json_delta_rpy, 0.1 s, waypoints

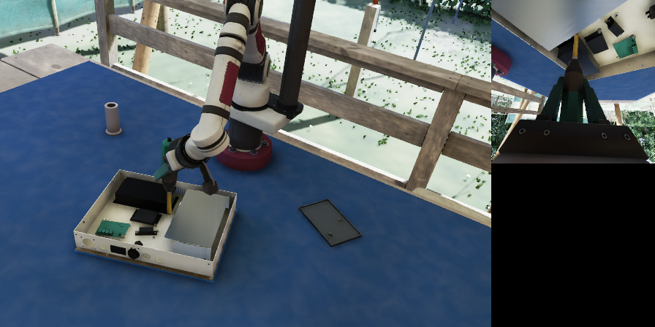R 346 1 136, -21 -62 -76, 95 -33 0, 34. Camera 969 546 768, -71 -39 -58, -54 84 9

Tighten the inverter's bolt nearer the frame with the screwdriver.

{"arm": {"position": {"x": -0.5, "y": -1.1, "z": -3.0}, "rotation": {"roll": -0.3, "pitch": 0.5, "yaw": 0.0}, "grip": 0.00}}
